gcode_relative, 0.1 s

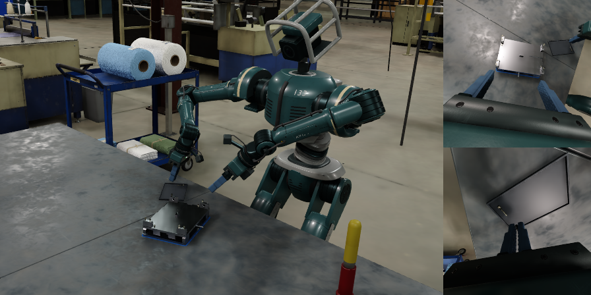R 364 -347 44, 21 -24 -95, 89 44 8, 6. L 518 60 208, 24 -63 -74, -94 -35 0, 90. Base. Camera 1496 991 816, -68 -65 -34, -70 72 3

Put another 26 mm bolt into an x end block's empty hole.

T1 G91 G1 X4.2 Y4.6 Z6.8 A0.8 B-3.6 C-5.1 S0.0
